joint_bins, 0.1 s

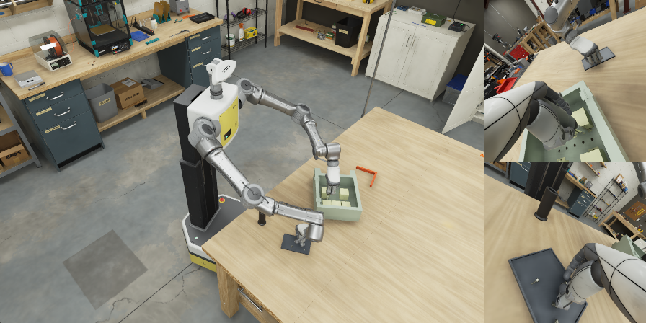R joints 56 31 -56 43 102 -89 -114, 654 -260 6, 0 0 -100, -62 79 0, 3, tips 17 37 122, 19 64 123, 7 47 80, -11 43 72. L joints 59 32 -61 85 66 -57 -3, 713 41 134, -1 8 -100, -48 87 7, 21, tips 16 -32 133, 27 -69 134, 7 -70 134, -11 -46 61. Torso joints 776. Base. Camera 845 -1337 1554, -32 66 -68, 91 42 -1

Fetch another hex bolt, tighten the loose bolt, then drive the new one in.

128 128 128 128 128 128 128 10 128 128 128 128 128 128 128 128 128 128 128 128 128 127 128 127 128 128 127 16 128 128 128 128 128 128 128 128 128 128 128 128 128 128 128 128
